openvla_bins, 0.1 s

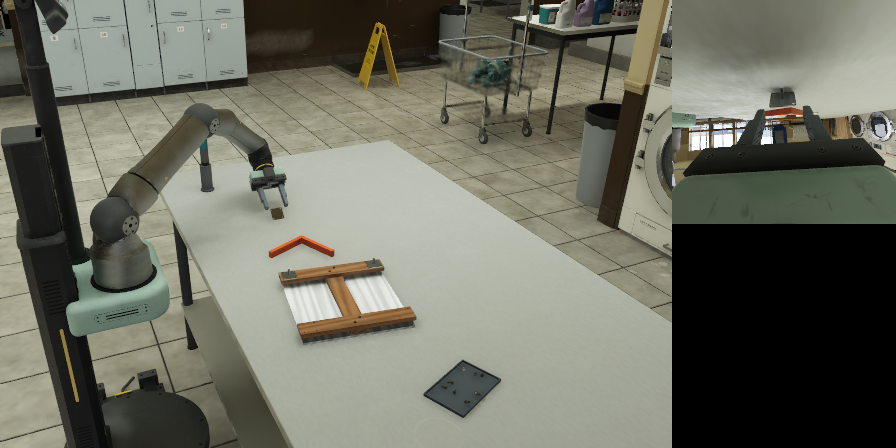R -190 -63 2057, 32 84 -43, 92 -17 35, 54. Base. Camera 919, 0 -89 -45

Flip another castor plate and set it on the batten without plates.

128 132 130 122 129 125 122 128 128 128
